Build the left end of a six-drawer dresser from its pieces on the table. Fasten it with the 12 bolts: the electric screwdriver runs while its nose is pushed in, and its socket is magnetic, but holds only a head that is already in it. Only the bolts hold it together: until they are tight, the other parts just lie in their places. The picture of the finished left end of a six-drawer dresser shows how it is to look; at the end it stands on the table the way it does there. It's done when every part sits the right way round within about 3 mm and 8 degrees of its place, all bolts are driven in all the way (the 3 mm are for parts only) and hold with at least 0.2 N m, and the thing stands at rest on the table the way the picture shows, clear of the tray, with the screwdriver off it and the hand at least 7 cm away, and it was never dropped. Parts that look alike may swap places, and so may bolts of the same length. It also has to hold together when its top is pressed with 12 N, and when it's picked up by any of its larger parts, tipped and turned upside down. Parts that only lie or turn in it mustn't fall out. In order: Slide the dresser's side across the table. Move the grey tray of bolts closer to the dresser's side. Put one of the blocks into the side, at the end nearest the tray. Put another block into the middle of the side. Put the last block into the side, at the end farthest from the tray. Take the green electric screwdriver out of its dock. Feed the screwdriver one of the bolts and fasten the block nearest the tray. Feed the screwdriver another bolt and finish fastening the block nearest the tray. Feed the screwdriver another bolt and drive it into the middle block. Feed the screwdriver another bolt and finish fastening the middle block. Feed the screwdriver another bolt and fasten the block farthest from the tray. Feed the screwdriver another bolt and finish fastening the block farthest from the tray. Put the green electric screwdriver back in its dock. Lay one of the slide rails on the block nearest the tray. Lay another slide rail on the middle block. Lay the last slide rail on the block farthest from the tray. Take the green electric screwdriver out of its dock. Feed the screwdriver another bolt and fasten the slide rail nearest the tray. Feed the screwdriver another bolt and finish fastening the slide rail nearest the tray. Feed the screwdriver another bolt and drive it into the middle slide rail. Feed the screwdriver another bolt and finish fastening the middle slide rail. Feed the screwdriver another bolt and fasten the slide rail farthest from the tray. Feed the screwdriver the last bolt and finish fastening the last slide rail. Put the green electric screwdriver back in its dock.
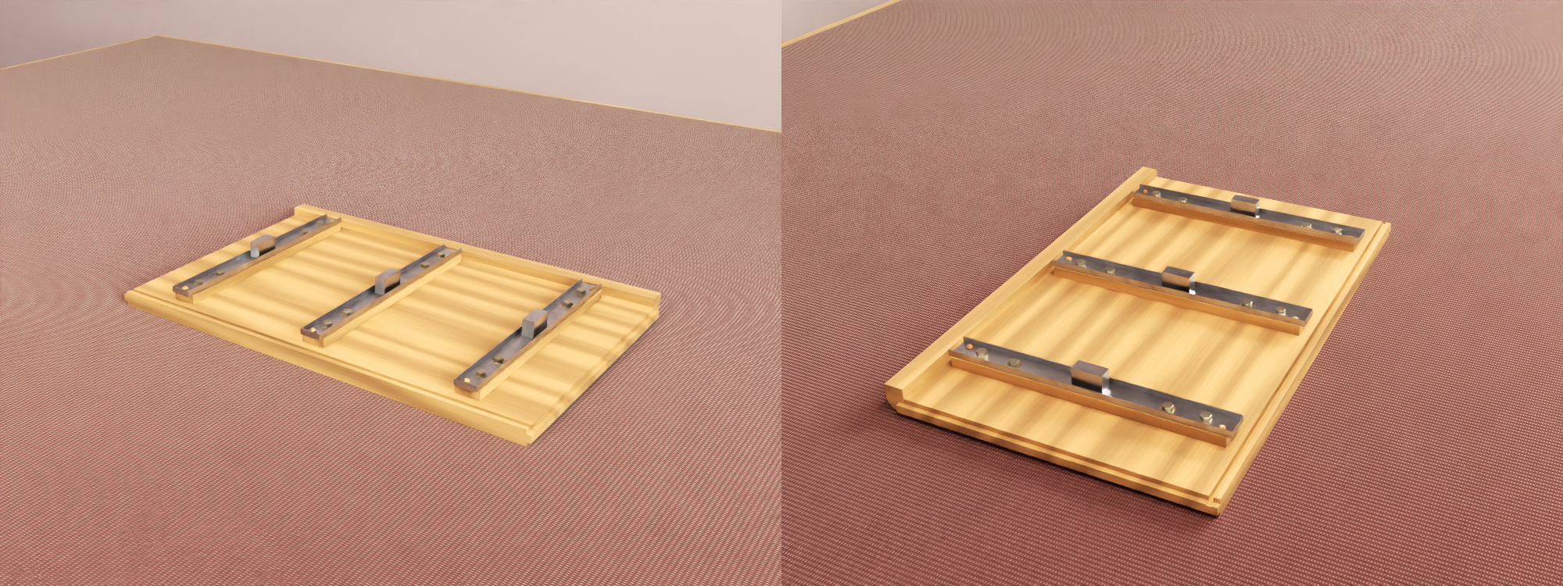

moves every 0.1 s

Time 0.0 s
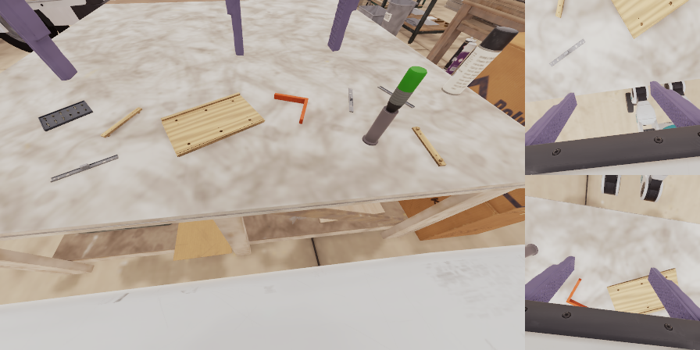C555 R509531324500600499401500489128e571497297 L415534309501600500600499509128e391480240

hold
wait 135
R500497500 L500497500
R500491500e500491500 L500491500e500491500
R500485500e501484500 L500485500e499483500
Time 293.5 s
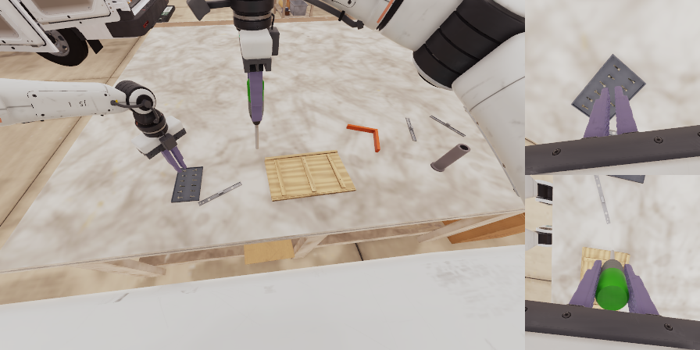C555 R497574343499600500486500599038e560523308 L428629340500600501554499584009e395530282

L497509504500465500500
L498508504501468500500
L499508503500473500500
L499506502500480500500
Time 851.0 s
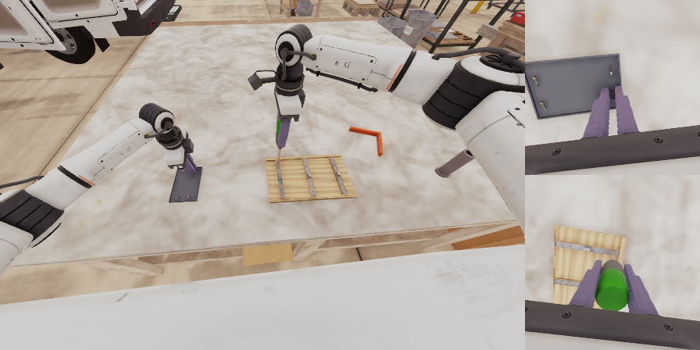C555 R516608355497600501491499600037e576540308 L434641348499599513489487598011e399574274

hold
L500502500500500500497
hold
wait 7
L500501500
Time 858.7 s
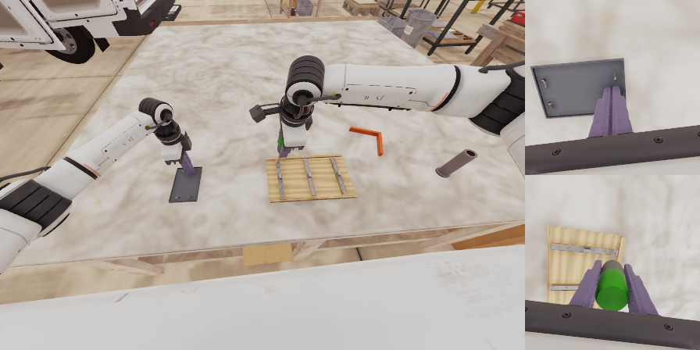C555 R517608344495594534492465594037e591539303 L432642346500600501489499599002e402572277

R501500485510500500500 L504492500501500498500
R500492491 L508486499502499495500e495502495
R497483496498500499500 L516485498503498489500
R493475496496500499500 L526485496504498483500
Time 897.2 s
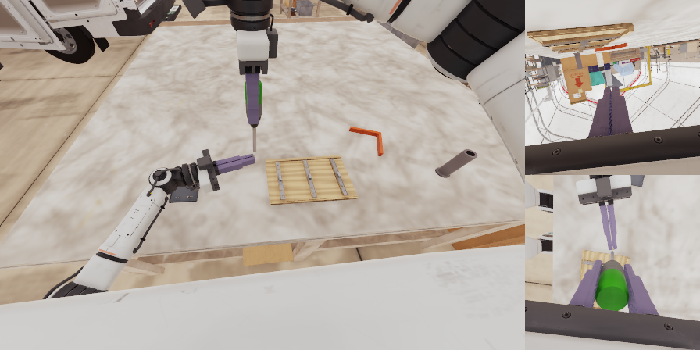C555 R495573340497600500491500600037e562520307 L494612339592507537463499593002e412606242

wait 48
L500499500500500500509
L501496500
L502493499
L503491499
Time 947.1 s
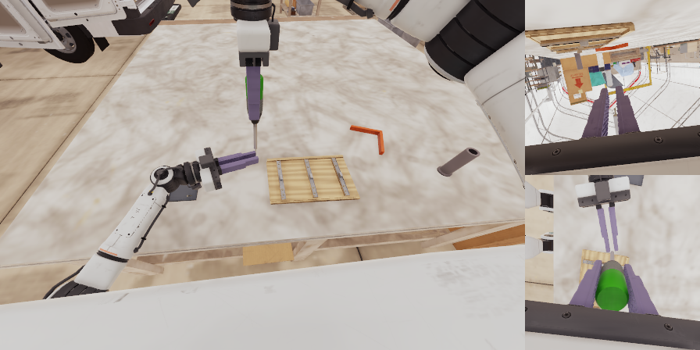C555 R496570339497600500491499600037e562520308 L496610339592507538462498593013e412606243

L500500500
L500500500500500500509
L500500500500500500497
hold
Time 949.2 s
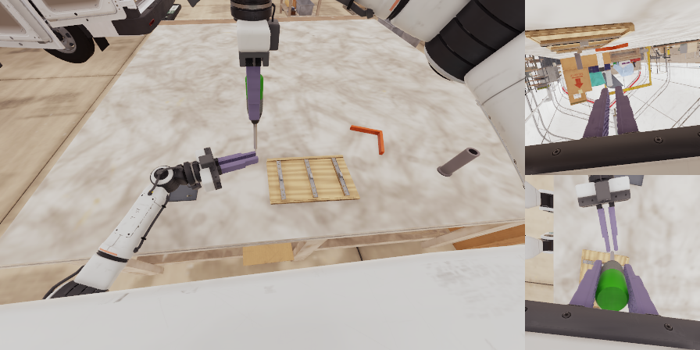C555 R496570339497600500492499600037e562520308 L496610339592508538462499593011e412606243

R502499500 L499499499
R505500500 L498499498
R510502501 L496499496498501500503
R517504502 L495498492493502500500
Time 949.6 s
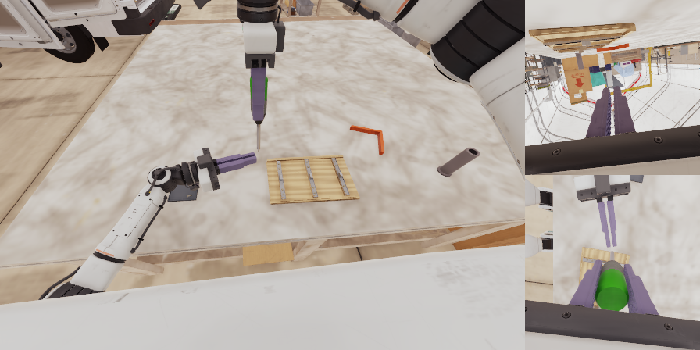C555 R499571340497600500491499600037e564521308 L495610337593509537463501593006e411605242

R525506502 L496496488486503500508
R531507501 L499496484478504502500
R534508501 L501497481472504503500
R535509502 L502500479466503504500
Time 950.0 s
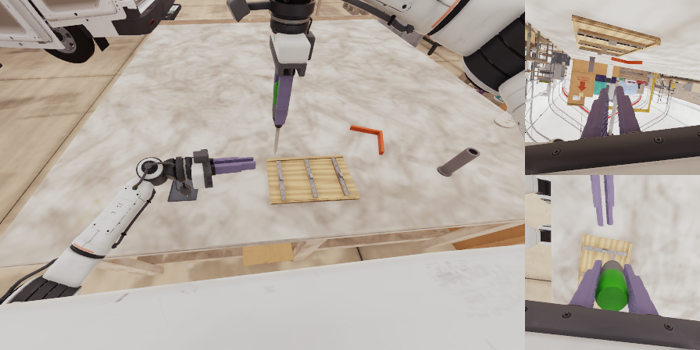C555 R513574341497600501492499600037e577524307 L494608330594523526467534588014e402600244

R536509501 L501504480462501507500
R536509499 L498508481461498509500
R536508497 L493511483462494511500e488482516
R534507495 L488513485462490513500
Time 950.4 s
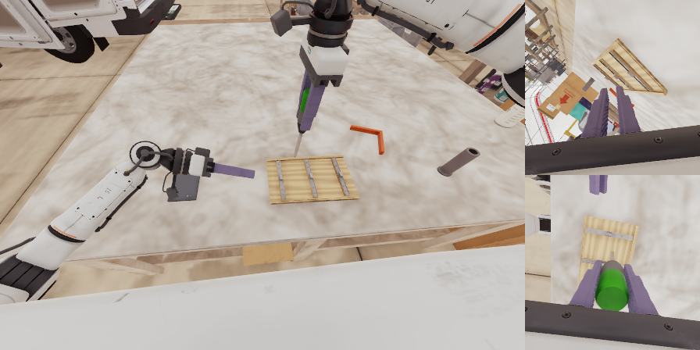C555 R529579340497600501491499600037e591527302 L493612322587548510455571554014e395591252

R533508494 L485515487463486515500
R534509493 L481516490465483517500
R535510492 L478517493467479518500
R534509491 L475515494469476519500
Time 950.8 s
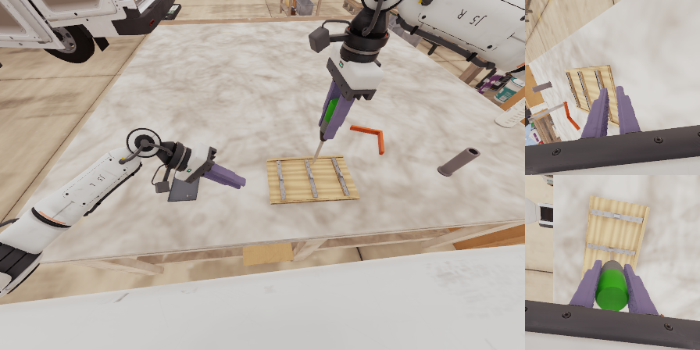C555 R544584337496600501491499600037e604531296 L484619319570572501428570497014e391583258

R533509490 L471513495472473519500
R533509489 L470511498475471519500
R532510487 L470510500478470519500
R532510486 L469509502481468518500
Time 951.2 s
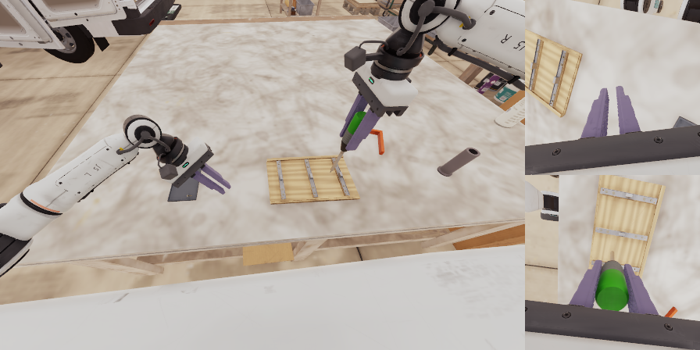C555 R559588331497600501491499600037e616534286 L470624319546589498427537443014e389577262

R530510485 L469508502484466518500
R528510485 L469507502487465518500
R524510487 L469506503489464518500
R518509490 L468506502491462517500
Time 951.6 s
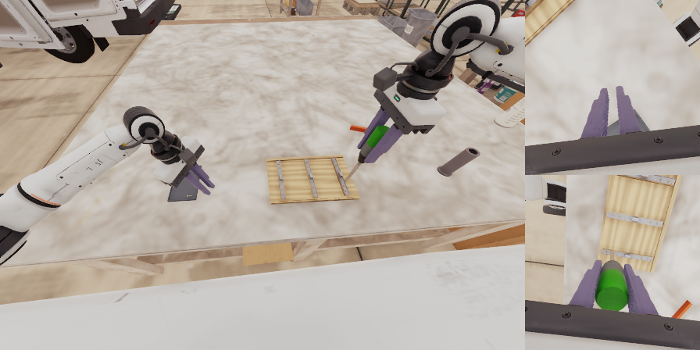C555 R570593325497600501491499600037e625536275 L456628321522598499464507407014e389573265

R511507492 L469506502494463516500
R506505496 L471506501496468514500
R502504498 L477504501498474511500
R500502499 L485503501499482508500
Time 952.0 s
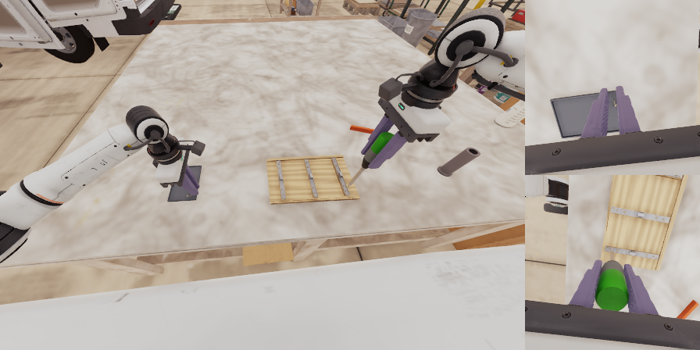C555 R573596324497600500491499600037e627537271 L444630321503600499509499400014e390573266

R500501500 L492502500500490505500
L496500500500496502500
L499500500
hold
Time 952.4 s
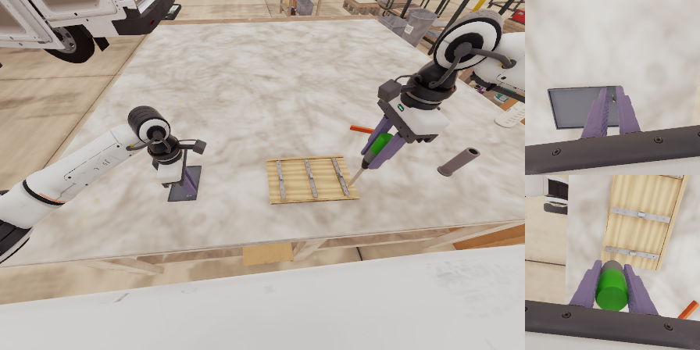C555 R573596324497600500492499600037e627537271 L442631322500600499515499401014e390573267

hold
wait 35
R500502498
R499506497500499500500
R500509497
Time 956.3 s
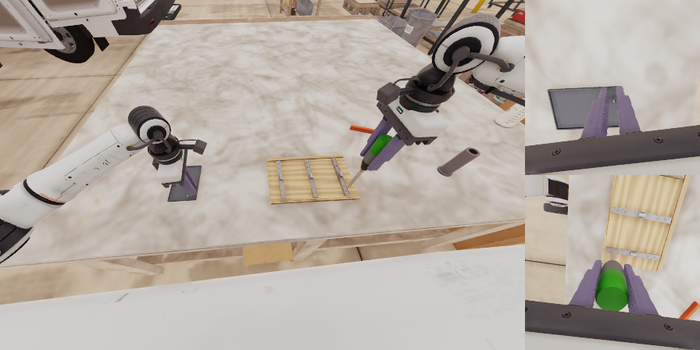C555 R573598323497600500491499600037e627538271 L442631322500600499515499401014e390573267

R501509497
R500506498
R499503500
R499502500e499497501
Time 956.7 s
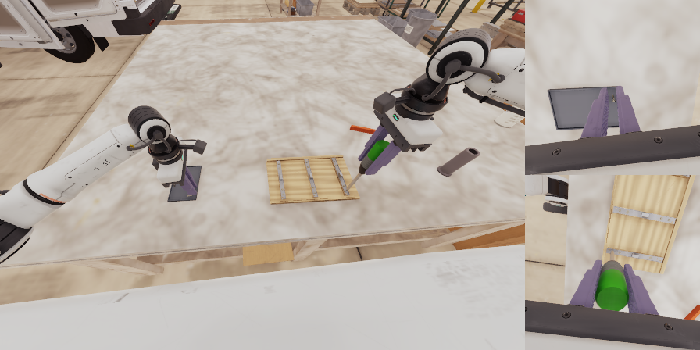C555 R573601322497600500491499600037e628539270 L442631322500600499515499401014e390573267

R500502500 Le502503499
R500502500
hold
hold
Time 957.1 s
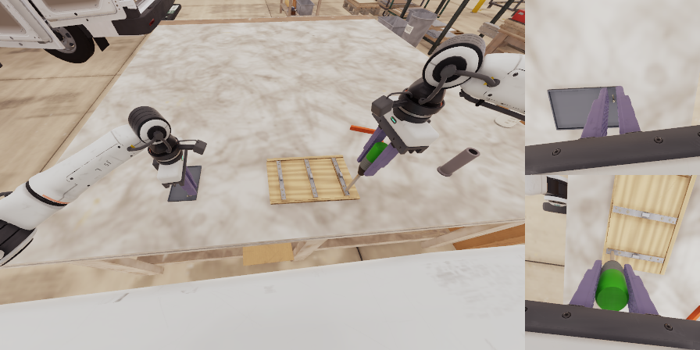C555 R573603322497600500491500600037e628539270 L442631322500600499515499401014e391574267

hold
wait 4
R500502499
R500506499
R500506499
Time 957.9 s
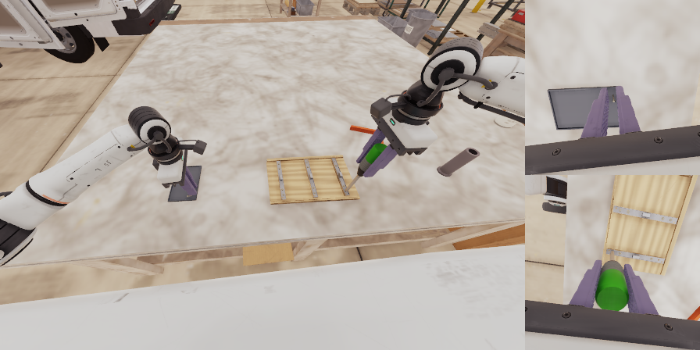C555 R573604322497600500491499600037e628540270 L442631322500600499515499401014e391574267

R499505499
hold
R500503499
hold
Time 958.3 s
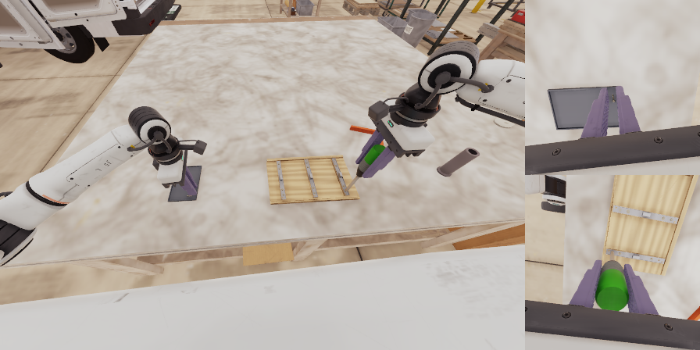C555 R573605322497600501491499600037e628540270 L442631322500600499515499401014e391574267

R501503499
hold
R500503500
hold
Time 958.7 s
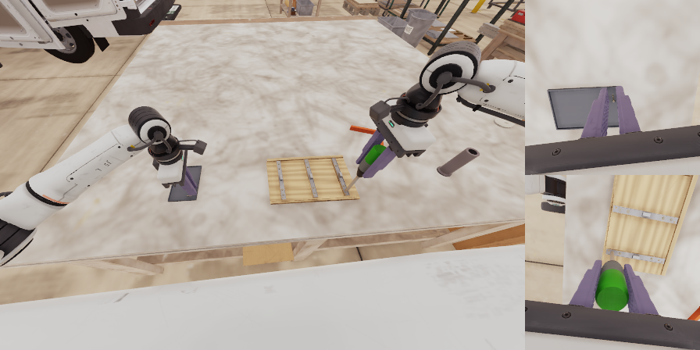C555 R573605322497600501491499600037e628540270 L442631322500600499515499401014e391574267

hold
R500503499
hold
Re500511500
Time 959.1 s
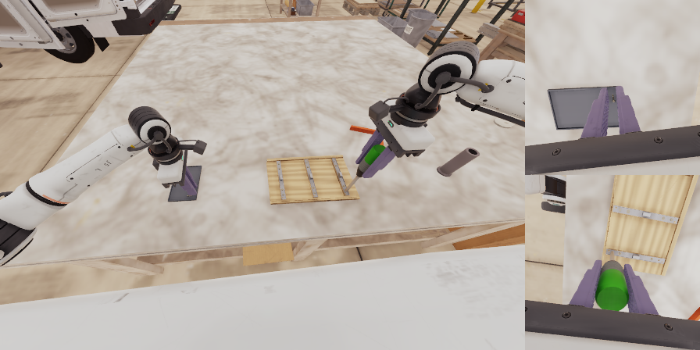C555 R573605322497600501491499600037e628540270 L442631322500600499515499401014e391574267

Le500499501
R500503499e500504500
R500503499
R500504499
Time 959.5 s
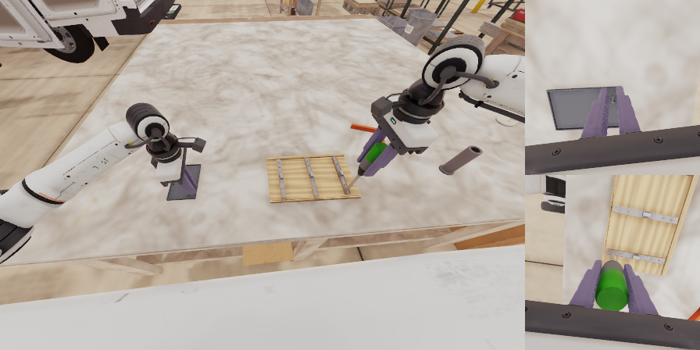C555 R573602322497600501491499600037e628540270 L442628322500600499515499401014e391573267

hold
R500504499
hold
R500504499
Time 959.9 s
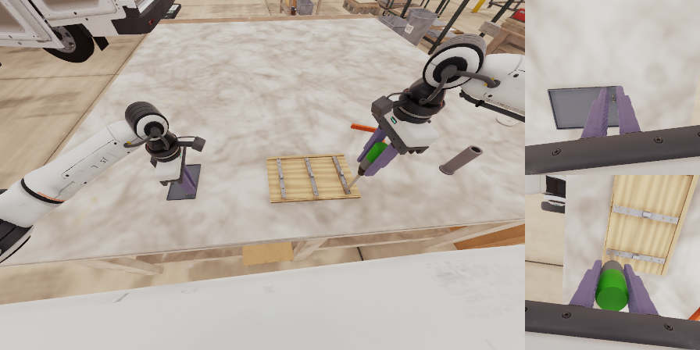C555 R573603322497600501491499600037e628540270 L442628322500600499515499401014e391573267

hold
R500504499
hold
hold
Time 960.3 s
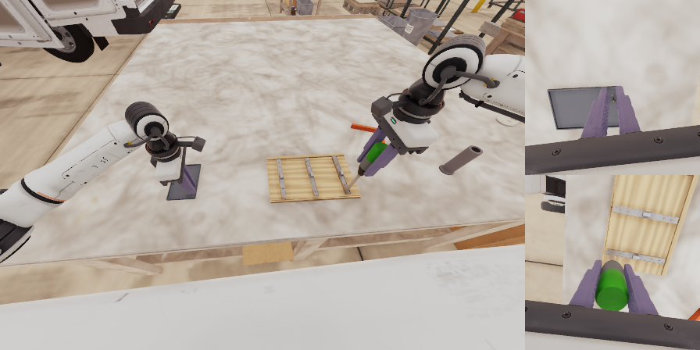C555 R573603322497600501491499600037e628540270 L442628322500600499515499401014e391573267

R500504499
hold
L500500500
hold
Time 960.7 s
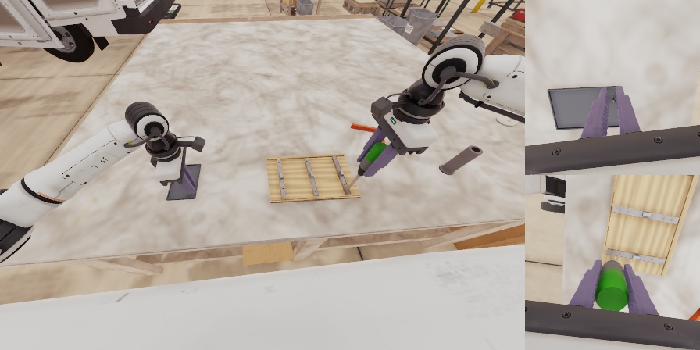C555 R573603322497600501491499600037e628540270 L442628322500600499515499401014e391573267

R500504499
hold
hold
R500505499
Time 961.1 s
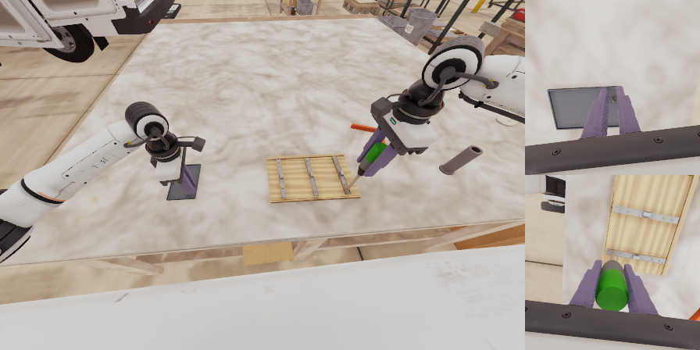C555 R573603322497600501491499600037e628540270 L442628322500600499515499401014e391573267

hold
hold
hold
hold
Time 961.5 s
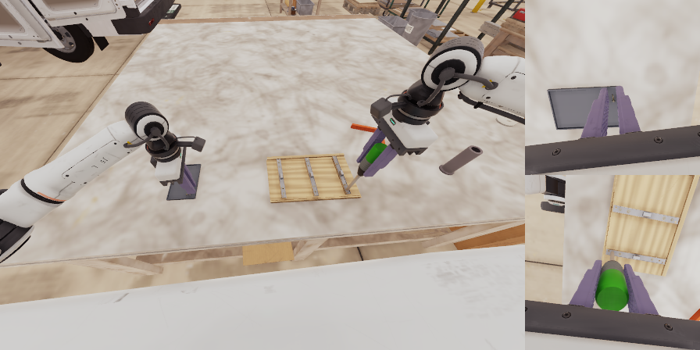C555 R573603322497600501491499600037e628540270 L442628322500600499515499401014e391573267

hold
hold
hold
R500505499
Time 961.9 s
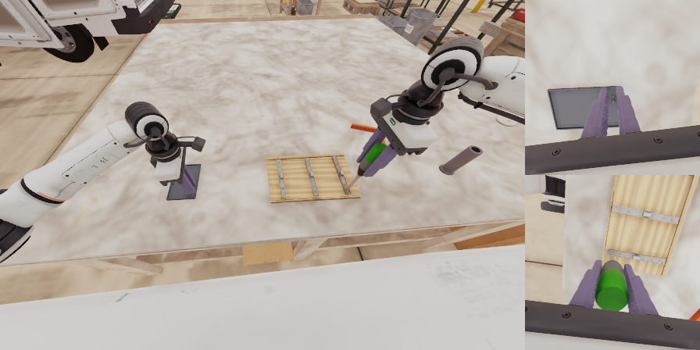C555 R573603322497600501491499600037e628540270 L442628322500600499515499401014e391573267

hold
hold
hold
hold
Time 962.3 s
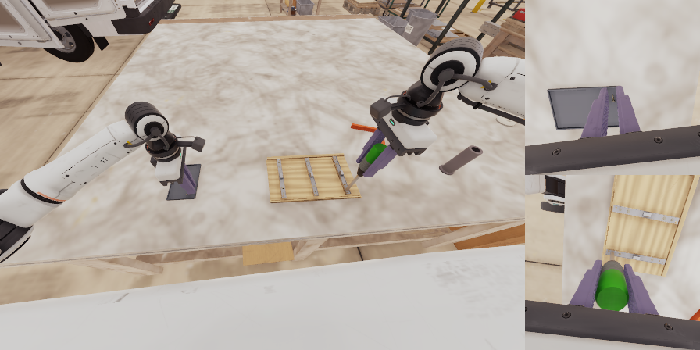C555 R573604322497600501490499599037e628540270 L442628322500600499515499401014e391573267

hold
hold
hold
hold
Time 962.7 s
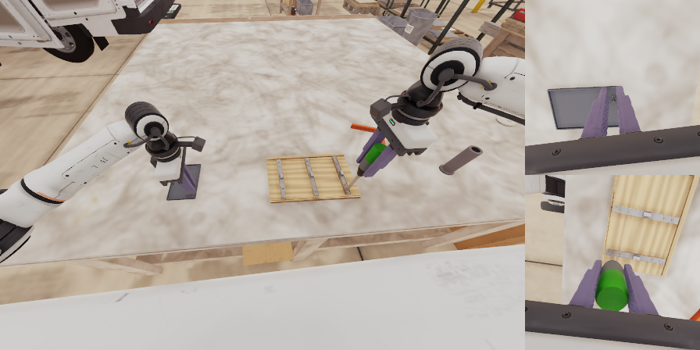C555 R573604322497600501491499600037e628540270 L442628322500600499515499401014e391573267

hold
hold
hold
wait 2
L499502500499500500500
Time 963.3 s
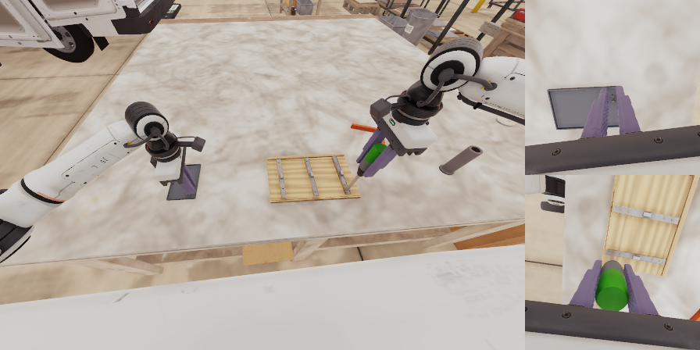C555 R573604322497600501491499600037e628540270 L442628322500600499515499401014e391573267

L496505500497500500500
L493509499495500500500
L490512498493500500500
L490513498493500500500
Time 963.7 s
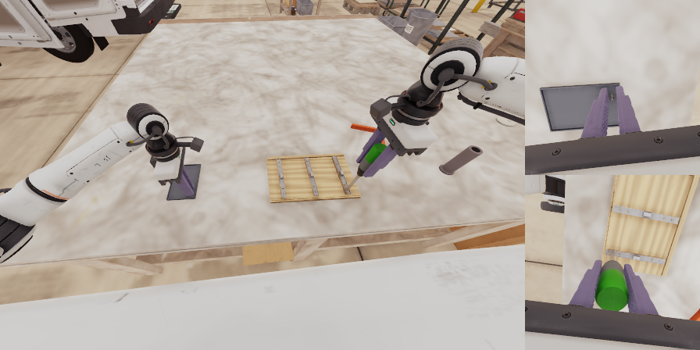C555 R573604322497600501491499600037e628540270 L439632321500600492515492401014e391573268

L493512499495500500500
L496510499
L499507500
L500504501
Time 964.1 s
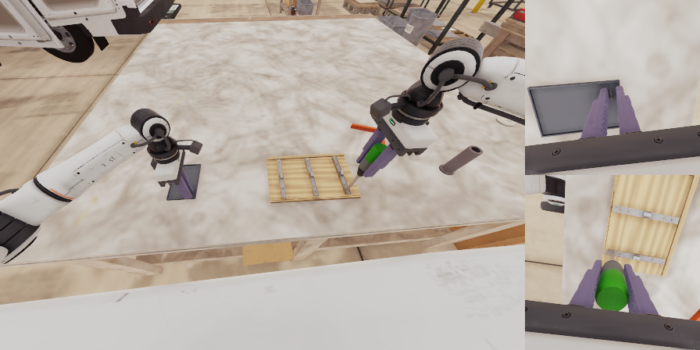C555 R573604322497600501491499600037e628540270 L437636321500599487515487402014e392574268

L500503501
hold
L500502500500500500497
hold
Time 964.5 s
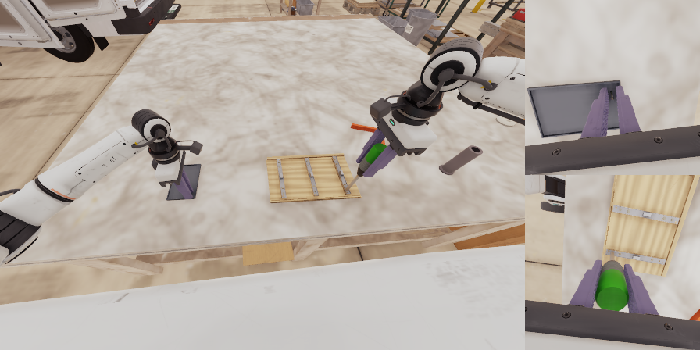C555 R573604322497600501491499600037e628540270 L437637321500599487515487402014e392574268

hold
L499502501500500500497
hold
L499502501501500500497
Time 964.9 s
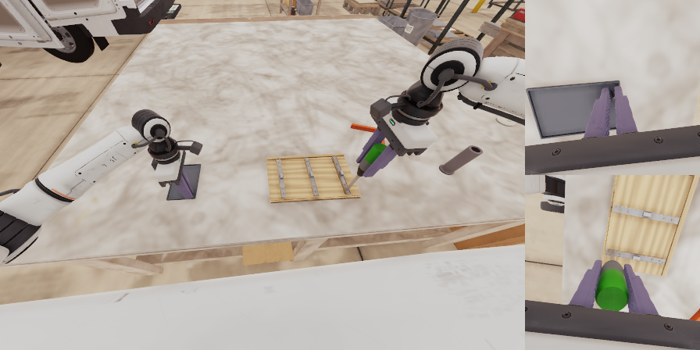C555 R573604323497600501491499600037e628540270 L437637321501599487514487402006e392574268

hold
hold
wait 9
L500500501
L499498502
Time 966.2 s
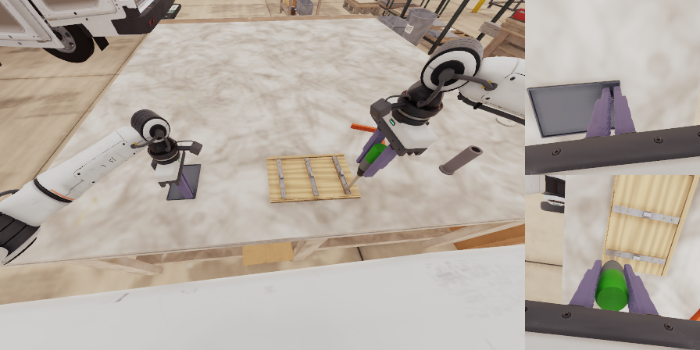C555 R573604322497600501491499600037e628540270 L437637321501599488514488402006e392574268

L498497503
L496497503
L496499504
L497502504
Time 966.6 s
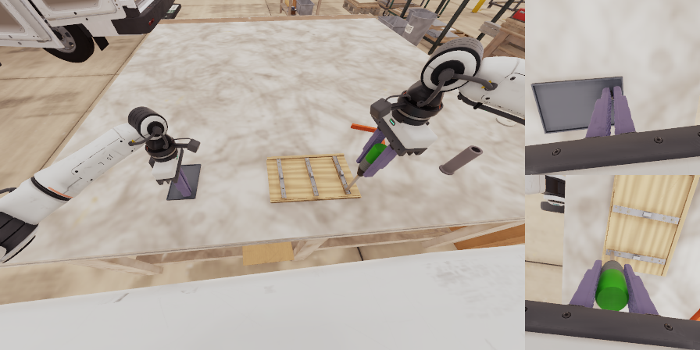C555 R573604322497600501491499600037e628540270 L436636322501599488514488402006e392573268

L499503503
L500503501
hold
L501501500500500500505
hold
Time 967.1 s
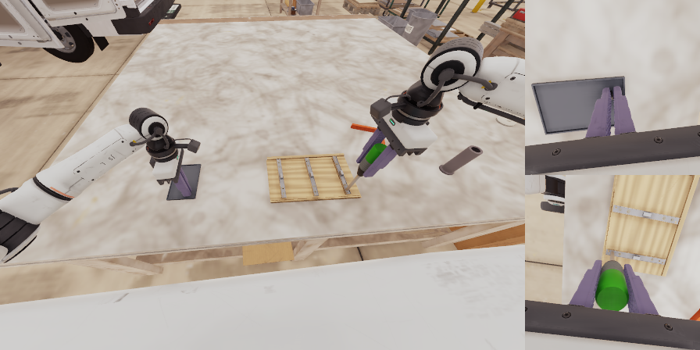C555 R573604322497600501491499600037e628540270 L435637323501599488514488402006e392574268

hold
hold
hold
L501500501502500500500
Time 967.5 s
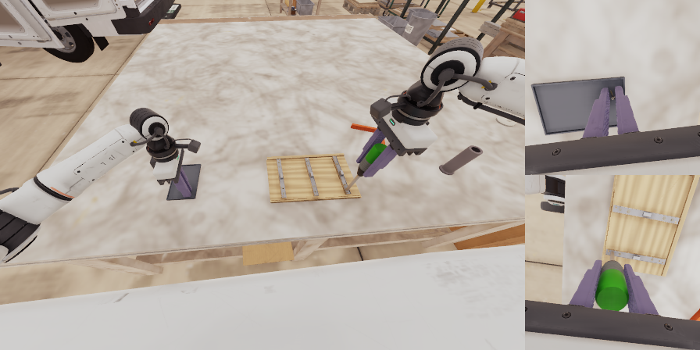C555 R573604322497600501491499600037e628540270 L436637323501599488514488402011e392574268

L503501501505500500500
L504501501507500501500
L504501500507500501500
L503501501505500500500
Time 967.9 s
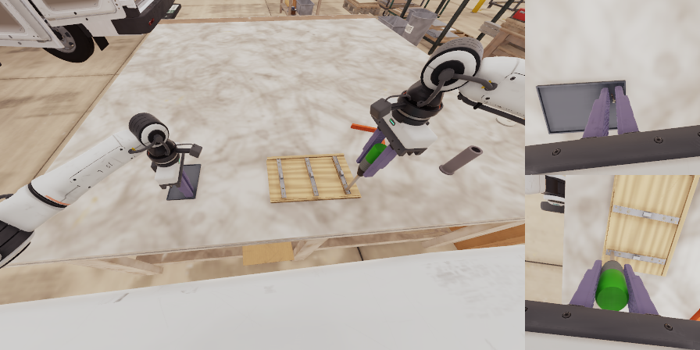C555 R573604322497600501491499600037e628540270 L437637323500600497514497401011e390574265

L502502501
hold
L501501500500500500500
L500501500500500500489
hold
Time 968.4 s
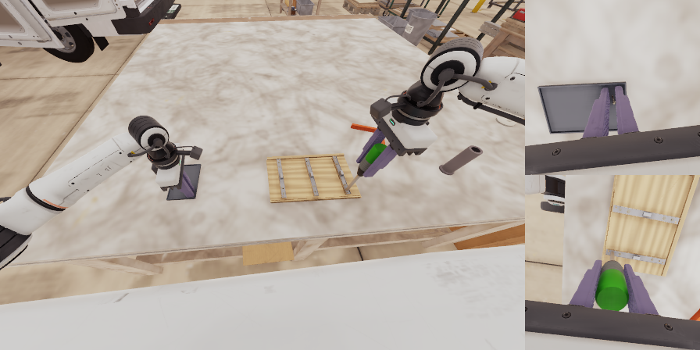C555 R573604322497600501491499600037e628540270 L437637323500600499515499401011e390575265

hold
hold
hold
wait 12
R500503499
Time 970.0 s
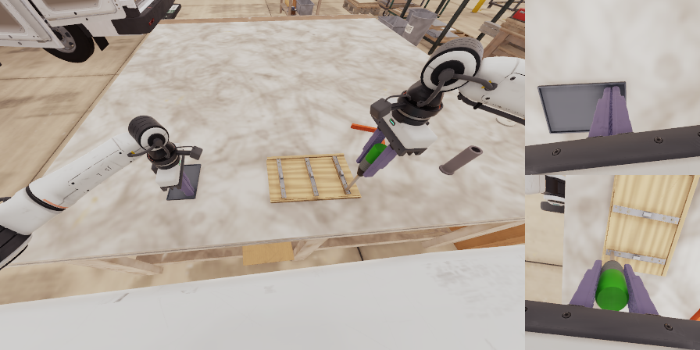C555 R573604322497600501491499600037e628540270 L437637323500600499515499401002e390575265

R500499499
R500495499
R500496499
hold
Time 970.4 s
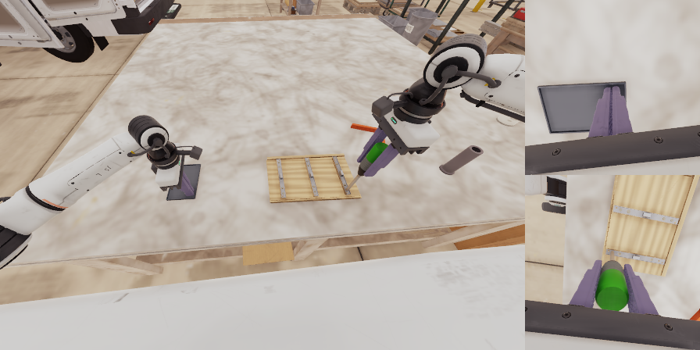C555 R573603322496600500491499600037e628540270 L437637323500600499515499401002e389575265

hold
hold
hold
hold
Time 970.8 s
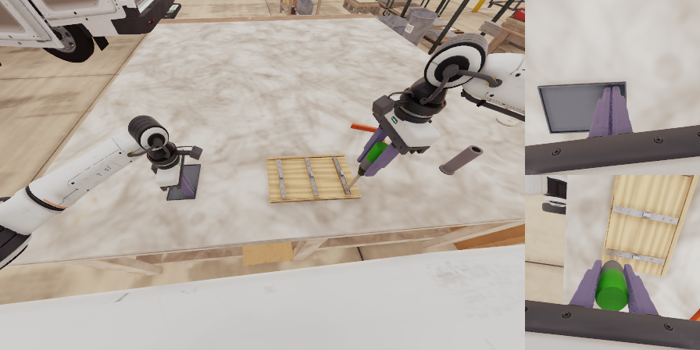C555 R573602322496600500491499600037e628540270 L437637323500600499515499401002e389575265

hold
hold
hold
hold
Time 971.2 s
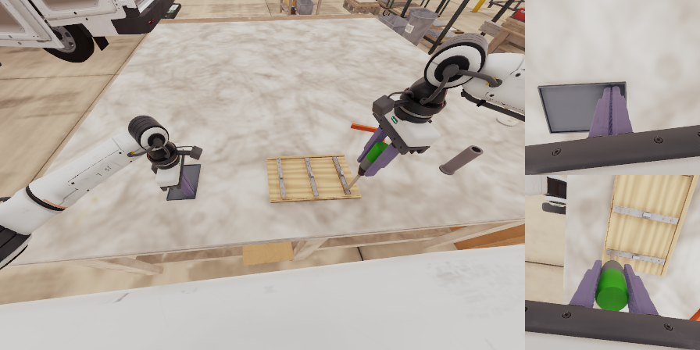C555 R573602322496600500491499600037e628540270 L437637323500600499515499401002e389575265

hold
hold
hold
hold
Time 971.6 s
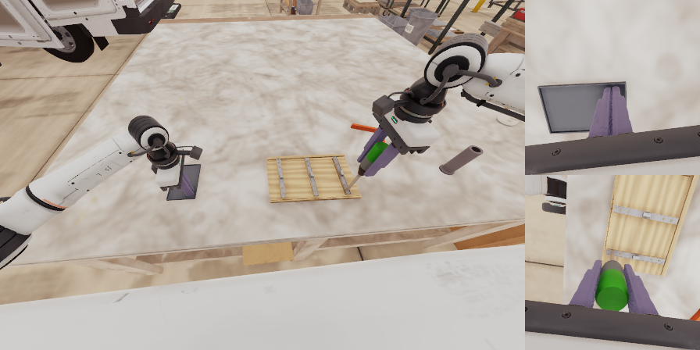C555 R573602322496600500491499600037e628540270 L437637323500600499515499401002e389575265

hold
hold
hold
hold
